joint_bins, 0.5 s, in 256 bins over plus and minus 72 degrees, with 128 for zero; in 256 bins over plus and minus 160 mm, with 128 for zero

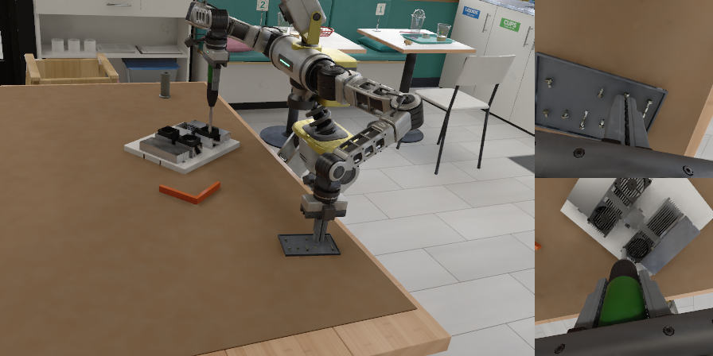R joints 107 17 -83 103 -72 98 -92, 358 -8 247, 1 0 -100, 0 -100 0, 37. L joints 79 107 -101 96 -89 68 -109, 238 586 15, 0 0 -100, -99 12 0, 2. Torso joints 326. Base. Camera 946 1704 818, -39 -81 -44, -92 38 11

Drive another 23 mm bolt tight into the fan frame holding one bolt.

128 128 128 128 128 128 128 0 128 129 130 129 128 130 128 4 128 128 128 128
